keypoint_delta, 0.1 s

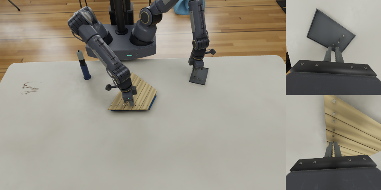R -94 953 728, 15 99 1, -9 1 100, 6. L 278 968 958, 0 100 0, 12 0 -99, 12. Base. Camera 1011, -3 77 63, 100 4 0

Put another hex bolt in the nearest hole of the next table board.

R499502501501500506502500494 L500500500 B500500500
